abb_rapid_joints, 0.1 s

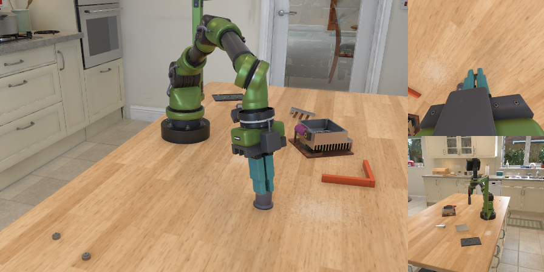R joints 50 54 -14 51 -5 79 -45, 359 -495 120, 17 -10 -98, -64 -76 -3, 9. Camera 464 -1164 485, -30 88 -36, 95 32 0
MoveAbsJ [49.8,53.6,-13.7,50.7,-5.4,79.3,-44.8], vmax, fine, tool0;
g_MoveTo 9.0;

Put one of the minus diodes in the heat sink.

MoveAbsJ [46.5,48.4,-13.1,54.0,-7.2,82.7,-46.1], vmax, fine, tool0;
g_MoveTo 6.4;
